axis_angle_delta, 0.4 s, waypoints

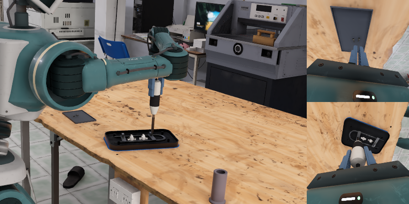R 521 -46 196, 0 1 -100, -99 -11 0, 37. L 413 352 54, 8 26 -96, -95 30 1, 6. Base. Camera -485 -1133 592, 65 71 -28, 75 -66 6

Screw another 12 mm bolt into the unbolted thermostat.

right position: 0.0 0.0 0.1; gripper: 0.0
left position: -0.1 0.1 -1.5; rotation: -0.06 -0.09 0.99 1.0; gripper: 0.8
base: 0.0 0.0 0.0
